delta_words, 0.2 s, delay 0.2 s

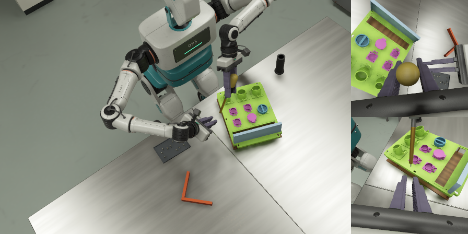R -50 1546 917, 46 68 58, 69 14 -71, 14. L 38 1432 983, -2 87 -50, -55 -43 -72, 35. Base. Camera 1663, -12 85 52, 99 14 0

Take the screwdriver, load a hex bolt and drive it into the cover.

R left 39 down 13 near 19 tipaway 9 cw 26 tipleft 23 L right 41 down 5 away 50 tipaway 6 tipright 8 close 11 B500500500
